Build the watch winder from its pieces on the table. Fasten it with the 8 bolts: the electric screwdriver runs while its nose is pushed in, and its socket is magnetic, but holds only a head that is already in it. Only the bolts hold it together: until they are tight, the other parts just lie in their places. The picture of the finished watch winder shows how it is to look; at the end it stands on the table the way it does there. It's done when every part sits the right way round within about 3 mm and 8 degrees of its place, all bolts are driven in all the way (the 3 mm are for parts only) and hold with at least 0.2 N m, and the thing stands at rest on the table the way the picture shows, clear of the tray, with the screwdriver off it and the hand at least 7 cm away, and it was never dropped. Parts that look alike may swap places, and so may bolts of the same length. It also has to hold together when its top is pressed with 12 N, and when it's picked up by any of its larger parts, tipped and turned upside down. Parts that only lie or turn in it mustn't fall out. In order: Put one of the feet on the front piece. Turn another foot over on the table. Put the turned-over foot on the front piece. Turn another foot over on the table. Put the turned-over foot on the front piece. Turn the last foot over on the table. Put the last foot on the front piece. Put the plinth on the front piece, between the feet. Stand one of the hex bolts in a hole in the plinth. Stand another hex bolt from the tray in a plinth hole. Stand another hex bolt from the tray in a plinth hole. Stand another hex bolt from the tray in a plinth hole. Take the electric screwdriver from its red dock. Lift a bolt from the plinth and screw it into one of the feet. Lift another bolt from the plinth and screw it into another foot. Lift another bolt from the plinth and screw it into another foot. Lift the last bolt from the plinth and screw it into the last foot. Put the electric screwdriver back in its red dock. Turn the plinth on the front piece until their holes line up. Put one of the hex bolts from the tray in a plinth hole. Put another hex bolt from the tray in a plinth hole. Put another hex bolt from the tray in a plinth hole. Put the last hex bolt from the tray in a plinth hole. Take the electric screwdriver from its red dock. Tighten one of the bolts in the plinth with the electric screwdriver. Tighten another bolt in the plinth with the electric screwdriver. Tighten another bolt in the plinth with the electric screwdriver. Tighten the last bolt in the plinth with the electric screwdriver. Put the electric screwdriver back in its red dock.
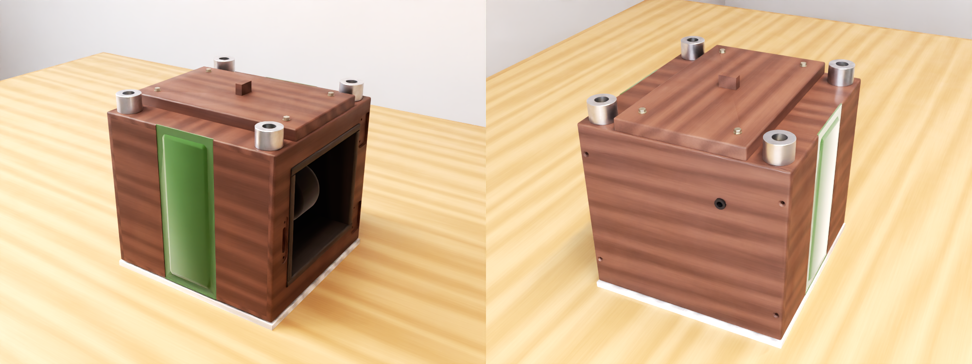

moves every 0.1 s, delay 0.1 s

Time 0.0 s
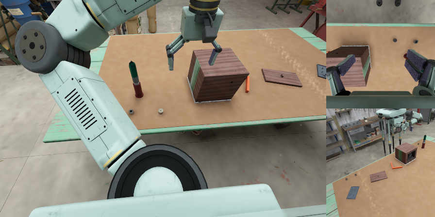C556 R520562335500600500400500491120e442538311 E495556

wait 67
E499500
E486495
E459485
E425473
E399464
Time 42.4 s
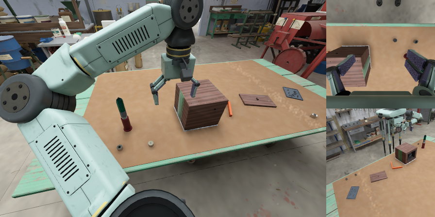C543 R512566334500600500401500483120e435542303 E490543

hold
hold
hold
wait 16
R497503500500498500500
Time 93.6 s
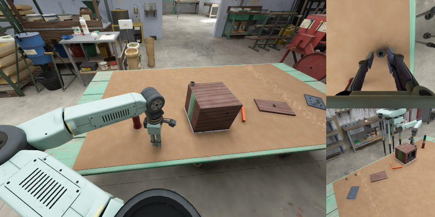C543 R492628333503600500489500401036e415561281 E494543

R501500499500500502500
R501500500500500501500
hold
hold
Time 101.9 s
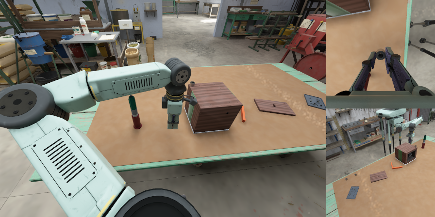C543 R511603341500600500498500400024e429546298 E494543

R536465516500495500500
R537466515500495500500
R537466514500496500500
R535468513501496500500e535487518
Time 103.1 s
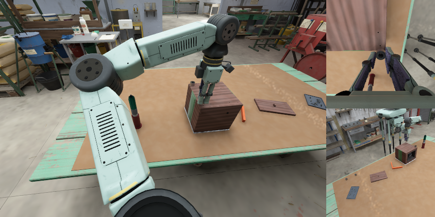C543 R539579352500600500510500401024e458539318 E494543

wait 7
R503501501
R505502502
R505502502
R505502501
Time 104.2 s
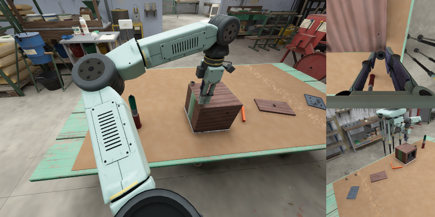C543 R541580353500600500510500401024e459539319 E494543

R505501501
R505502501
R503504501
R502505501
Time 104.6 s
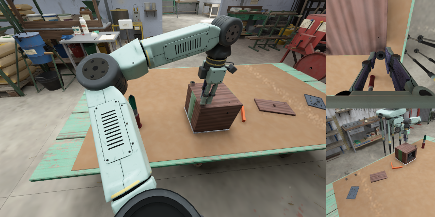C543 R543581353500600500510500401024e461539320 E494543

R501505501
R501505500
R500505500
R500505500
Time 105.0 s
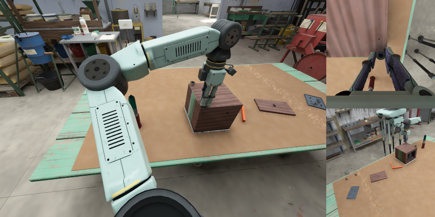C543 R543583353500600500510500401024e461540320 E494543

R500505500
R500506499
R500500500
hold
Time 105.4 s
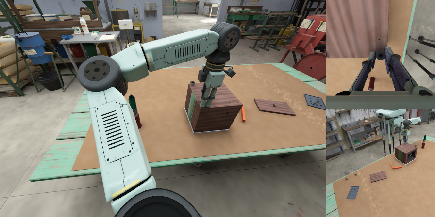C543 R543584354500600500510500401024e461541321 E494543

hold
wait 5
R500501499
hold
R500501500
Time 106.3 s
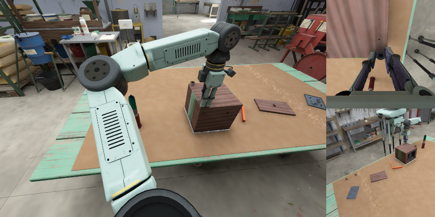C543 R543584354500600500510500401024e461541320 E494543

hold
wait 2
R500501500500500500514
R500501500500500500509
hold
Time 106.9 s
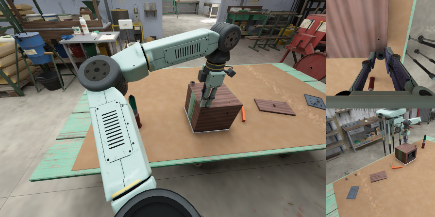C543 R543584353500600500510500401030e461541320 E494543

hold
hold
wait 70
R500495500
R500487500
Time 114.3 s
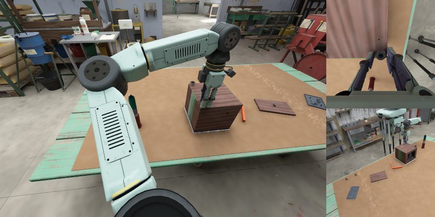C543 R543584353500600500510500401033e461541320 E494543

R500477500
R500471501
R499473500
R499480500
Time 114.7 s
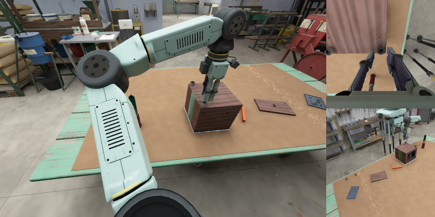C543 R543574354500600500510500401033e463537319 E494543

R500488500
R500494500
R500497500
hold
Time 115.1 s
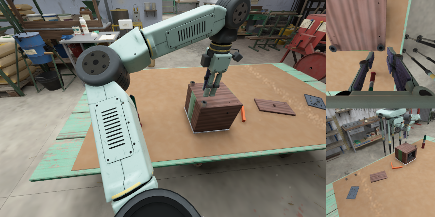C543 R543569354500600500510500401033e464535318 E494543

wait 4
B500499500
B500496500
B500493500
B500491500
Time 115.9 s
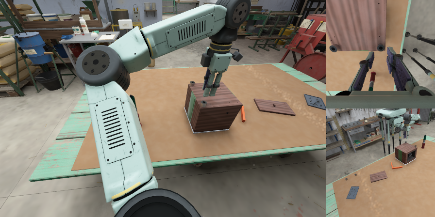C543 R543569354500600500510500401033e464535318 E494543

B500488500
B500485500
B500482500
B500480500
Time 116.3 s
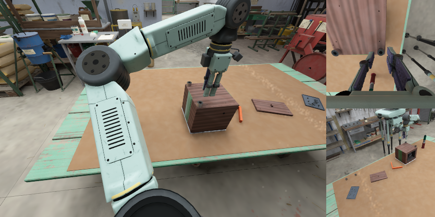C543 R543569354500600500510500401033e464535318 E494543

B500477500
B500475500
B500472500
B499470501
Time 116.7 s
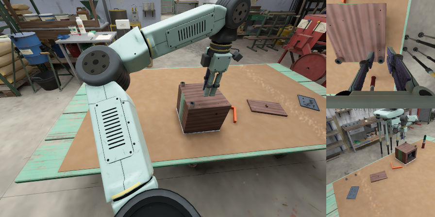C543 R543569354500600500510500401033e464535318 E494543

B499468501
B500466500
B500465500
B500463500
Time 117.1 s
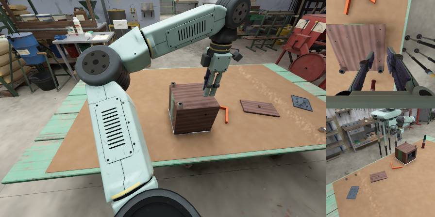C543 R543569354500600500510500401033e464535319 E494543

B500460500
B500459500
B500457500
B500457500
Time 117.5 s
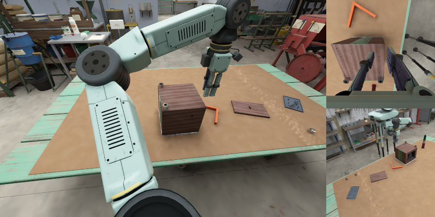C543 R543569354500600500510500401033e464535318 E494543

B499456501
B499456501
B500454500
B500453500
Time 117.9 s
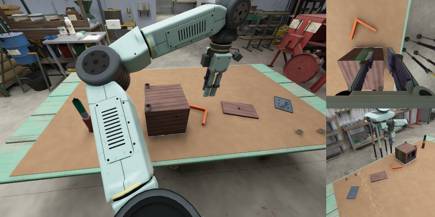C543 R543569354500600500510500401033e464535318 E494543

B500453500
B500453501
B500454500
B499455500
